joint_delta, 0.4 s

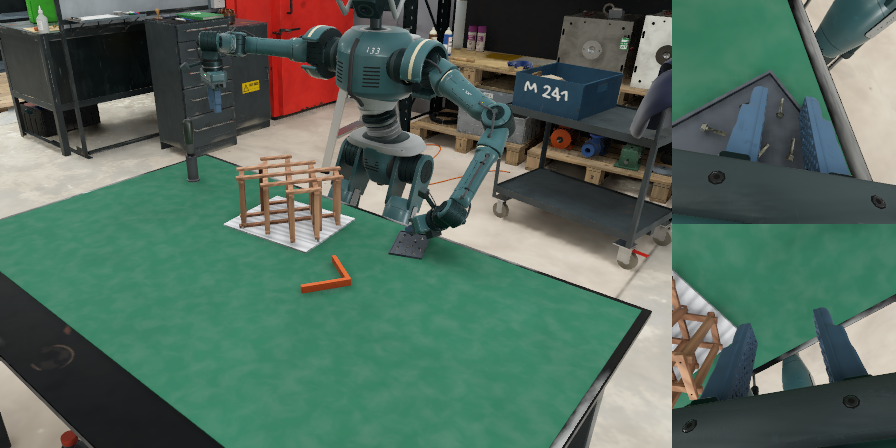R joints 95 66 -83 103 94 -100 58, 442 -339 301, 1 0 -100, -35 -94 0, 46. L joints 44 70 -84 72 137 -80 46, 299 365 33, -32 -75 -58, -92 40 0, 26. Torso joints 425. Base. Camera 1646 1191 821, -69 -58 -44, -64 76 1

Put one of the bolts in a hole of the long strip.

L500501500504497505506499 B500500500
